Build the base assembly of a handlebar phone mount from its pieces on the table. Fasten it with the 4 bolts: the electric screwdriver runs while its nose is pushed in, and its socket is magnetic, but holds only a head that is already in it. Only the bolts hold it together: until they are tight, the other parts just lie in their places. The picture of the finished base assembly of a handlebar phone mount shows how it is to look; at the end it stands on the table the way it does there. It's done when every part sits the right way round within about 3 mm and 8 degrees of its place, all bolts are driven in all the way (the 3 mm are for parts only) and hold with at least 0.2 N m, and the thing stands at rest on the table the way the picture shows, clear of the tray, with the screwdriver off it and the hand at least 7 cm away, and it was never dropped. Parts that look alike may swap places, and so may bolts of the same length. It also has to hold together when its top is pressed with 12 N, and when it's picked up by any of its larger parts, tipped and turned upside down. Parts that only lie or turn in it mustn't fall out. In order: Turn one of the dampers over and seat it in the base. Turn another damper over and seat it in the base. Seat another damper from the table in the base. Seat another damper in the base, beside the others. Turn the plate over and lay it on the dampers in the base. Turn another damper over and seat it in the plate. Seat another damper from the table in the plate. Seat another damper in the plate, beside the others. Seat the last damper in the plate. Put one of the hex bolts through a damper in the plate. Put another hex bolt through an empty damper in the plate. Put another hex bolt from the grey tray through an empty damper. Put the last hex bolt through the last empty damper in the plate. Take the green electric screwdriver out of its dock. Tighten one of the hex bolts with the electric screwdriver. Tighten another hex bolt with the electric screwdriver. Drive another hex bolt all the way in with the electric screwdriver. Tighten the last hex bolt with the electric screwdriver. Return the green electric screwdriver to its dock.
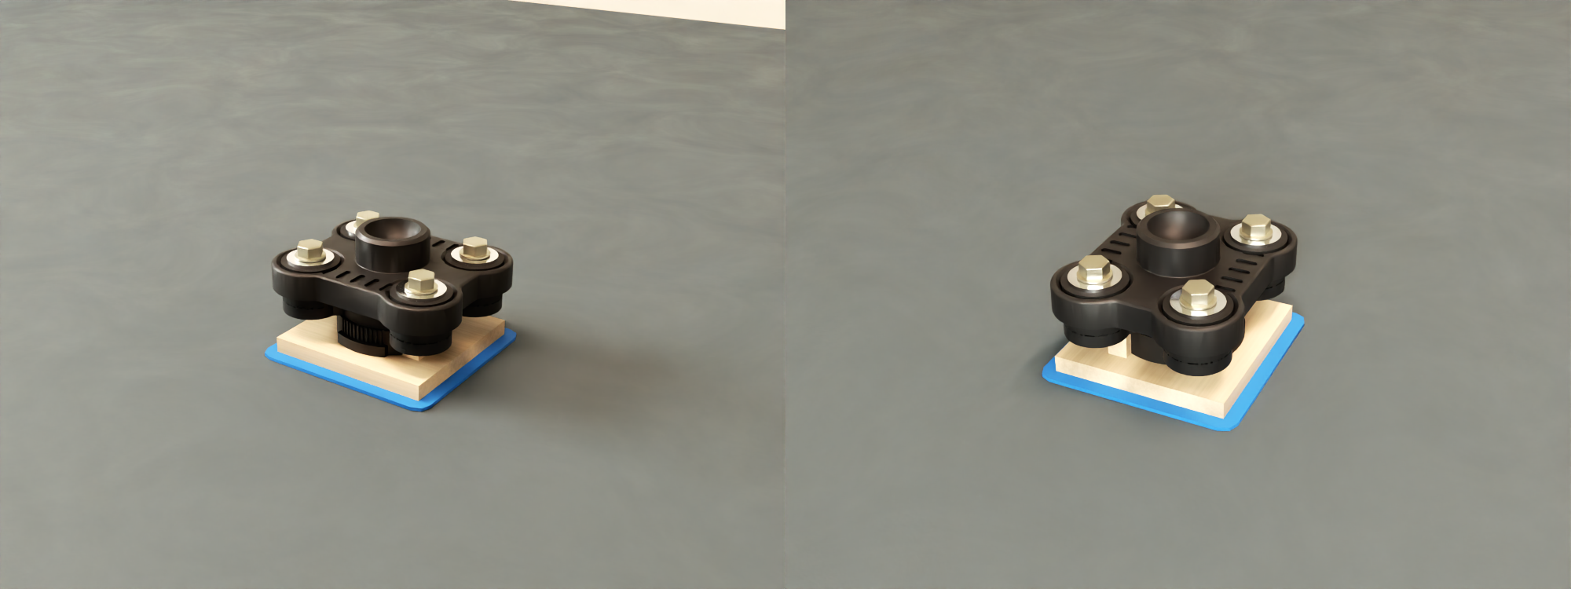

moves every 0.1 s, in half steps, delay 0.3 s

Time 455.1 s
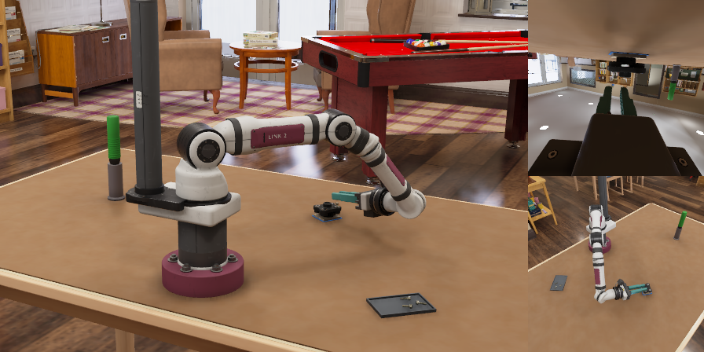C517 R547658748442518579419495442016

R514490437478524516500
R512492437477524518500
R510492438477524518500
R509494440476524515500
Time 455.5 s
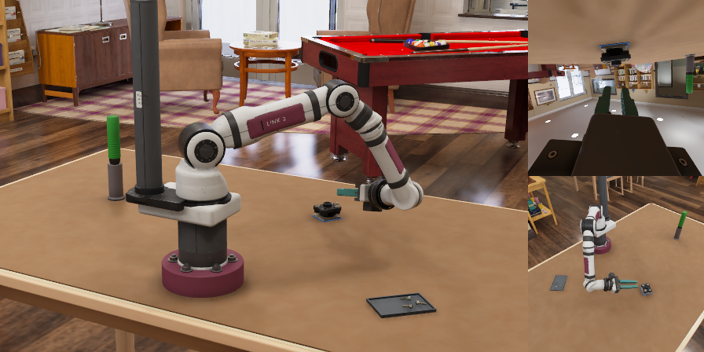C517 R550654735455525586411478460016

R510496442476522515500
R513496441476524515500
R514496437476524515500
R514498437478524516500
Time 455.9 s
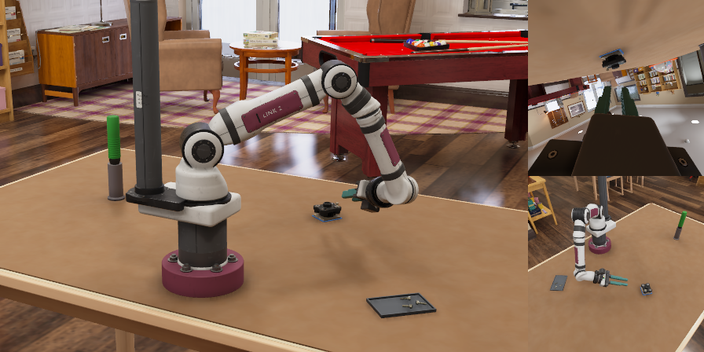C517 R551653723467534588409464480016

R513500441478524516500
R513500441475526517500
R513500441475526517500
R514502439476524515500
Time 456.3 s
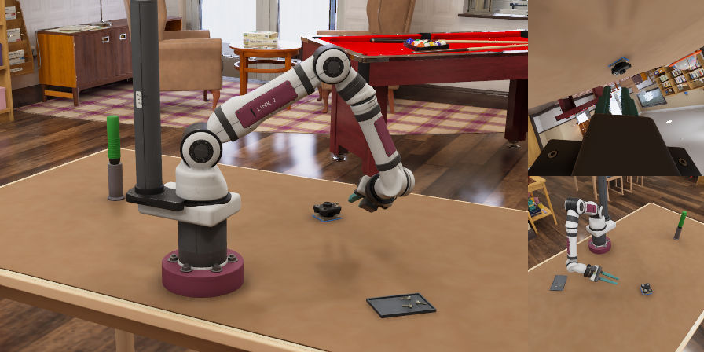C517 R554652709479545587412453503016

R514502437476524515500
R515502440476526515500
R514504439476526515500
R514504439476526515500
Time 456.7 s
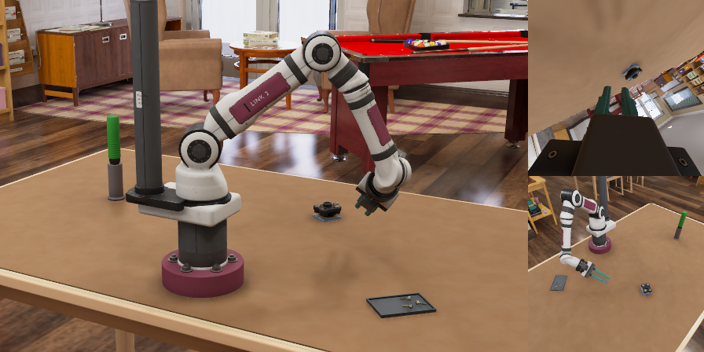C517 R556652696489558581421445528016

R512506439476524515500
R514506439475526517500
R515506440475526517500
R515506440476526515500
